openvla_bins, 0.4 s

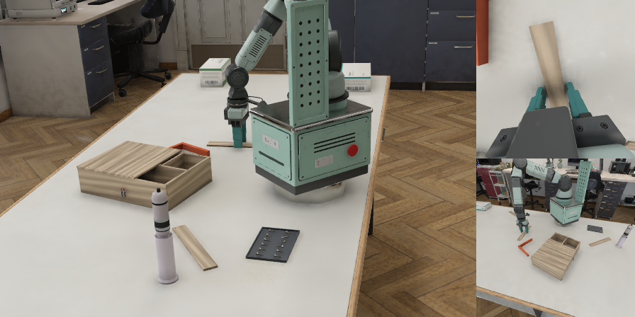R 6 -57 2195, 5 93 37, 24 -37 90, 44. Camera 772, -5 -93 -37

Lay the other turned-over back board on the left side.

128 128 128 128 128 128 75
